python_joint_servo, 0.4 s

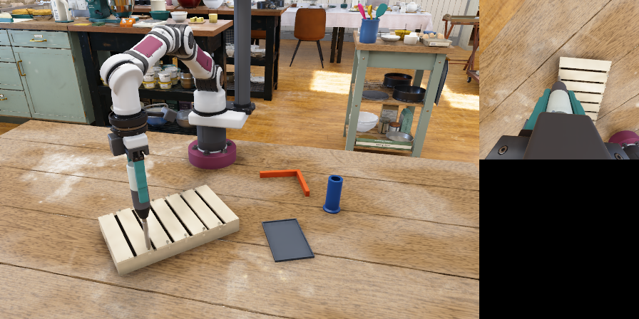R joints -1 51 47 -30 98 18, 536 13 960, 0 0 -100, -73 -69 0, 35. Camera 1113 360 1376, -86 -20 -47, -23 97 0
arm.servo_j([-0.026, 0.899, 0.815, -0.527, 1.707, 0.317])
arm.gripper.move(0.035)

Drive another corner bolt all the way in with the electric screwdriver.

arm.servo_j([-0.027, 0.917, 0.791, -0.531, 1.715, 0.315])
arm.gripper.move(0.001)
